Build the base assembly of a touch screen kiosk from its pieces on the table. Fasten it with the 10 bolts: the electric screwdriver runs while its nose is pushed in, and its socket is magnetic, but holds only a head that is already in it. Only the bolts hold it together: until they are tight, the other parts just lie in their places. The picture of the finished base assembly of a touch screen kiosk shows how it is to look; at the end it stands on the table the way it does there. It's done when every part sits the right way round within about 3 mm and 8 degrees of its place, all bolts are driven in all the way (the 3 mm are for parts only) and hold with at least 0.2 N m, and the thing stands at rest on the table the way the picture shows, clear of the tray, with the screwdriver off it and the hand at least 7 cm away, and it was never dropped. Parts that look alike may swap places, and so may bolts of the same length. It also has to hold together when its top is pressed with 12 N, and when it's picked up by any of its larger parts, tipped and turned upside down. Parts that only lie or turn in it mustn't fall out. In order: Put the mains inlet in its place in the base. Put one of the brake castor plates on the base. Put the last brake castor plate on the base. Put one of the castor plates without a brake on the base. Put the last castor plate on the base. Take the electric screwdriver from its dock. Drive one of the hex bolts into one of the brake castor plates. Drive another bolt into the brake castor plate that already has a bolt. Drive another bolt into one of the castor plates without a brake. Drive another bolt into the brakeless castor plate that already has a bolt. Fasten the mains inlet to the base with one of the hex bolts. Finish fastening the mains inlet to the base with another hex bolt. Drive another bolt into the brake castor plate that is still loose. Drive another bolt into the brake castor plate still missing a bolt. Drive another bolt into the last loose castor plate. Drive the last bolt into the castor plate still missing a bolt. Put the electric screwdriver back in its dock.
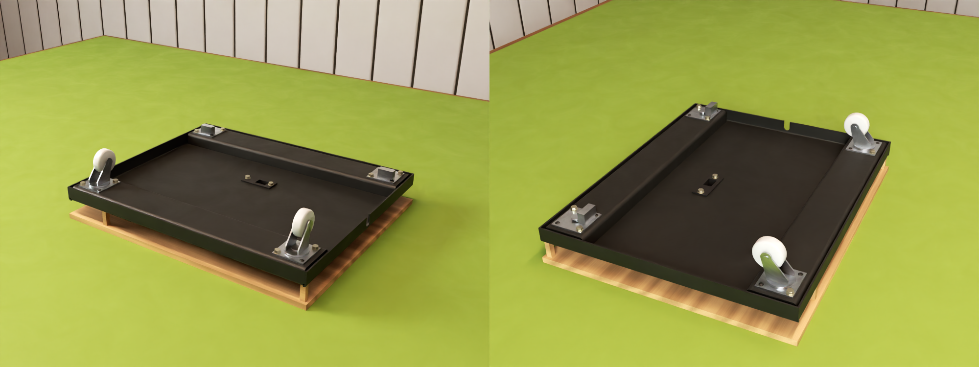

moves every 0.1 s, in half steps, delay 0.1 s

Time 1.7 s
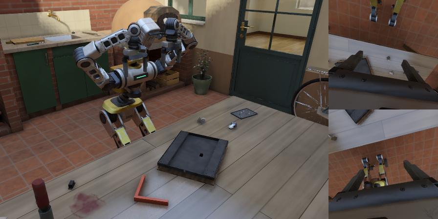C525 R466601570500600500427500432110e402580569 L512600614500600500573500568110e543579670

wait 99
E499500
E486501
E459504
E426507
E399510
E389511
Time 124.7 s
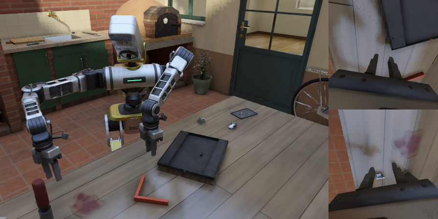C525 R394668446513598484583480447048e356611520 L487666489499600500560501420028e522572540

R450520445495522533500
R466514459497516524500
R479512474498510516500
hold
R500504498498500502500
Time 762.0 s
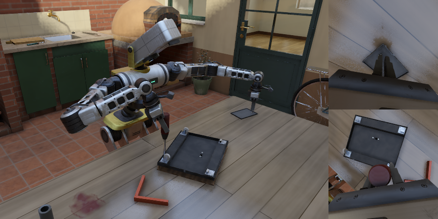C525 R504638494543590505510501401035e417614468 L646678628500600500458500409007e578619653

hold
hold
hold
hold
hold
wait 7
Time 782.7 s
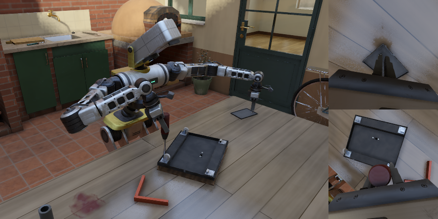C525 R504638494543590505510501400035e417614468 L646678628500600500458500409007e578619653

hold
hold
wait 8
R499500498
R496502498
R493504497
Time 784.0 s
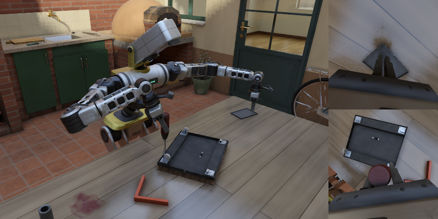C525 R504638494543590505510501401035e417614468 L646678628500600500458500409007e578619653

R493506497
R494506499
R497506499
R499506498
R500504500
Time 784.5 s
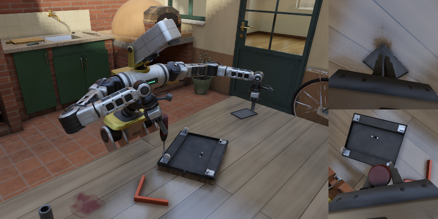C525 R503640494543590505510501401035e415614469 L646678628500600500458500409007e578619653

R498504501
R498504501
hold
R499500498
hold
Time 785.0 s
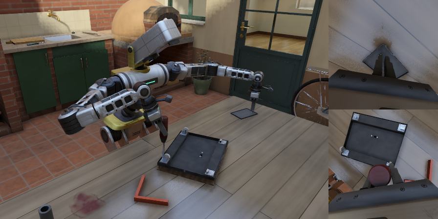C525 R503642494543590505510501400035e414615469 L646678628500600500458500409007e578619653

hold
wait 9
L500500500500502500500
R498502501 L501500502500508500500
R499506503 L499500503500514500500
R499510503 L499500506499522498500
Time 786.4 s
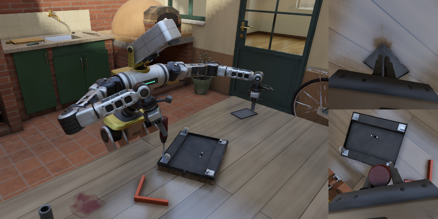C525 R503642494544590505510501400035e414615469 L646678629500600500455500411007e578619653

R498512501 L498500508499530498500
R500514500 L498500508500534500500
R500516500 L498500508500534500500
L498500508500534500500
L500500507500536500500
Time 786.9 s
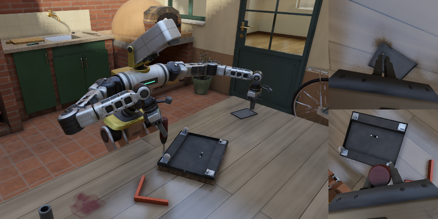C525 R503643494544590505510500400035e414616469 L645678631500600499431500427007e577619654

L500500507500536500500
R500514500 L500500507500534500500
L500498507500532500500
L500498507500530500500
L499500506500524500500
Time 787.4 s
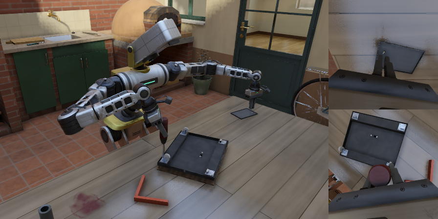C525 R503643494544590505510500400035e414616469 L645678633500600499412500453007e577618655

R502514499 L499500503500518500500
hold
R500514500 L500500500
L500500500
hold
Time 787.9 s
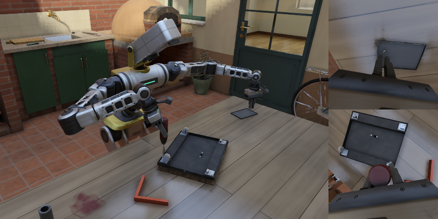C525 R503644494544590505510501400035e414616469 L645678634500600499407500463007e576618656

hold
hold
R500514500
hold
hold
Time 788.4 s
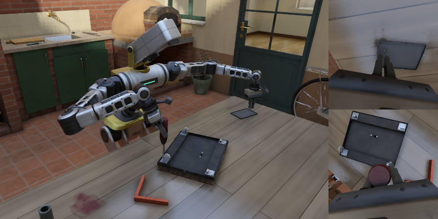C525 R503644494544590505510501400035e414616469 L645678634500600499407500463007e576618656

R500514500
hold
R500514500
hold
R500516500
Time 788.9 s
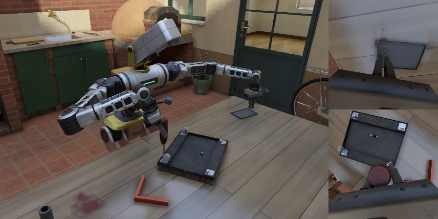C525 R503644494544590505510501400035e414616469 L645678634500600499407500463007e576618656

hold
hold
hold
hold
hold
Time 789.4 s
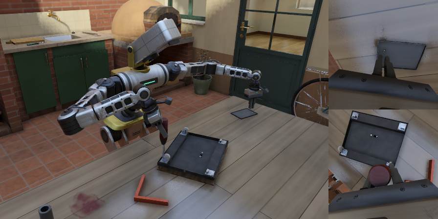C525 R503644494544590505510501400035e414616469 L645678634500600499407500463007e576618656

hold
R500514500499502503500
hold
hold
hold
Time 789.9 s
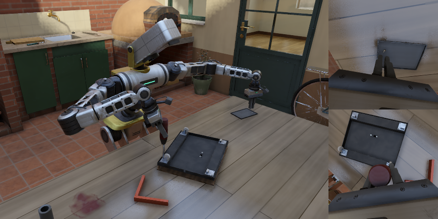C525 R503644494544590504510500400035e414616469 L645678634500600499407500463007e576618656

hold
hold
hold
R500510500
R500504500
R500496500
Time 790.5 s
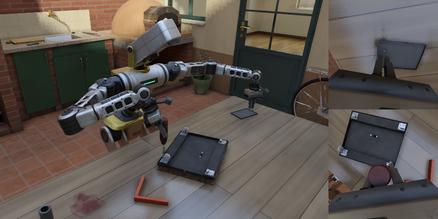C525 R503644494544590504510500400035e414616469 L645678634500600499407500463007e576618656

R500488500
R499470503
R497442507
R498440508
R499456506
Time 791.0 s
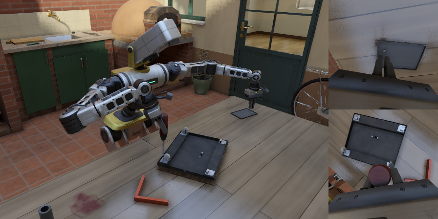C525 R503637494543590504509500400035e416613468 L645678633500600499407500463007e576618656

R499474503
hold
hold
hold
hold
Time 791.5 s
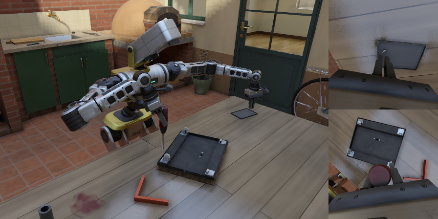C525 R503631495543590504510500400035e418611468 L645678634500600499407500463007e576618656

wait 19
L500508500500502500500
L500516500500504500500
L500524500500506500500
L500526500500506500500
L502522499
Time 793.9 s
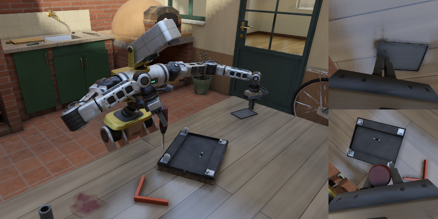C525 R503631495543590504510500400035e418611468 L645681634500600499406500465007e576618656

L502514499
L502508499
L500506500500500500503
L500504500500500500503
L501502502500500500497
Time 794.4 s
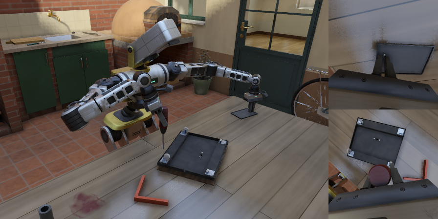C525 R503631495543590504510500400035e418611468 L645685633500600499406500467010e577620655

hold
L500500500
hold
hold
L502500499
hold
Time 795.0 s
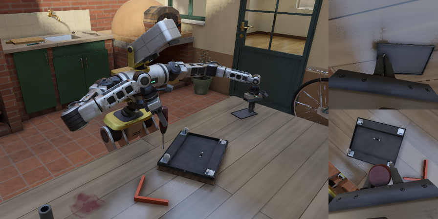C525 R503631495543590504510500400035e418611468 L645685633500600499406500467004e577620655

L502500496
L501500494
L501500494
hold
L502502496
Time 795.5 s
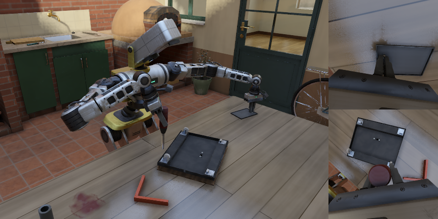C525 R503631495543590504510500400035e418611468 L646685632500600499406500467004e577620654

L502502496500500500495
hold
hold
hold
hold
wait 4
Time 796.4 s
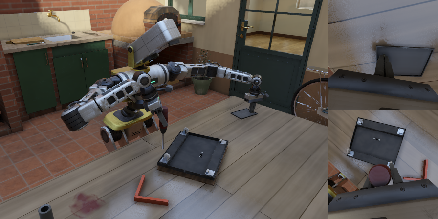C525 R503631495543590504510500400035e418611468 L646685632500600499406500467002e577621653

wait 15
R510498508502502496500 L500494500
R525496520506504494500 L501480497
R546496535511506491500 L486472485495506503500
R564496547516508488500e553502494 L463472464488514508500
R576498556519508485500 L444478446483522514500
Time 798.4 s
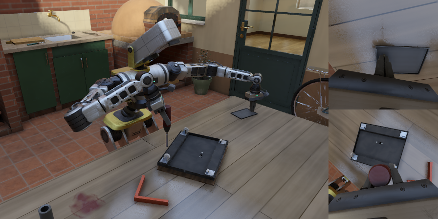C525 R508631499547588507507504400035e423612467 L645682630499600498405499468002e577619654

R580498558519510485500 L432482432476526515500
R583500559521510484500 L429486427474528515500
R582498561521510484500 L428484428471528514500
R583498563522508486500 L426484426471528514500
R582498564522508486500 L426484426470528512500
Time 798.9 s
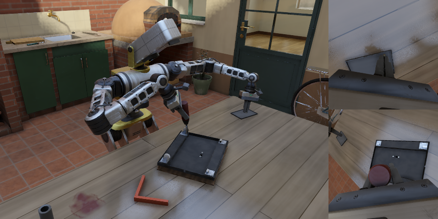C525 R530631515559579518500522402035e442615468 L627677613485597479402483493002e574615660

R580496562522508486500 L425486424469526511500
R578494559522508486500 L425486424468526509500
R572494553521508489500 L426486426468526509500
R564494547520506490500 L428484428467524507500
R547496536513504491500 L428482428464524507500
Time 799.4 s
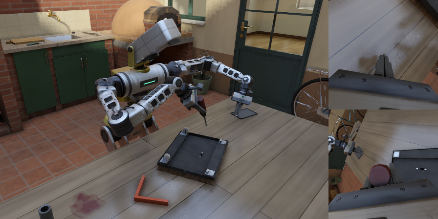C525 R551631531568567528496541409035e461620474 L607673593469586459406477523002e572612663

R532496524510502494500 L426482426463524505500
R520496513507502496500 L425484424463522502500
L425484424463520502500
L426482426463518502500
L430480428463518502500
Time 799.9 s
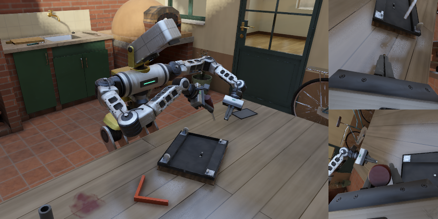C525 R559630537572562532496549413035e468622477 L587668573455568441414486549002e572613662

L437482436467514500500
L448486445476510499500
L462492460486506500500
L477496475
L487498487
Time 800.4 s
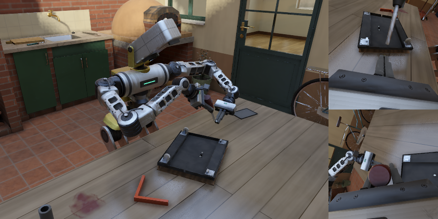C525 R559630537572562532496549413035e467622477 L572664557448551432421500561002e574618659

L497498495
hold
hold
hold
hold
L500500500
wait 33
L499498498
L497492495
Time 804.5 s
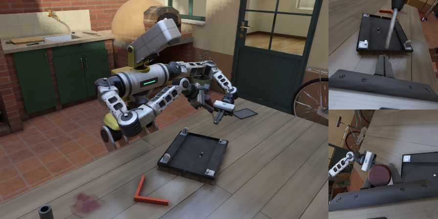C525 R559630537572562532496549413035e467622477 L571664555448551432421500561002e574619658

L493488493499502498500
L493488493
L496488493
L497490495
L496490498
